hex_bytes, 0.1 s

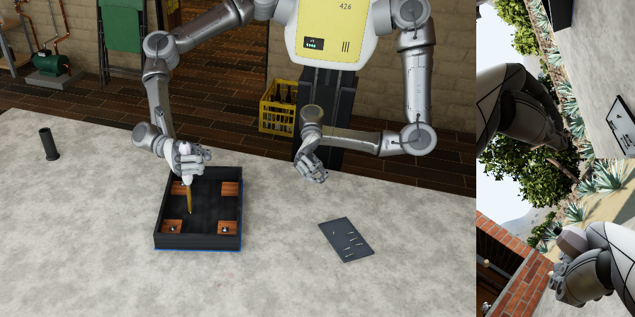R -57 586 805, 99 -4 -12, -12 -4 -99, 0, tips 23 66 114, 22 44 69, 6 44 69, -11 40 64. L 245 743 903, 50 33 -80, 84 5 55, 0, tips 19 -46 123, 21 -54 123, 6 -48 74, -11 -45 66. Base. Camera 863, 0 59 81, 100 0 0

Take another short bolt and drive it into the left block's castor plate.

7CB85670F7A17F97FDFFF800800800800800800800800800800800800800800800800800800FE98008198007FF7E780E80080080080080D818800800800
